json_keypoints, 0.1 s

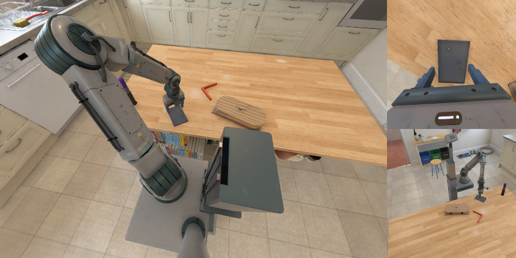R 134 -411 67, 5 -6 -100, -74 -67 0, 83. Base. Head -80 58. Camera -64 82 668, 9 -52 -85, -99 -17 0
{"arm": {"points": [128.6, -404.3, 186.8, 172.4, -376.8, 67.0, 96.4, -445.9, 67.4]}, "base": [0.0, 0.0, 0.000], "head": [-1.397, 1.014]}

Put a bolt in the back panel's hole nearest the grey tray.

{"arm": {"points": [116.0, -400.3, 183.9, 158.9, -382.9, 66.6, 114.7, -446.0, 66.4]}, "base": [0.3, 0.0, 0.000], "head": [-1.395, 1.014]}
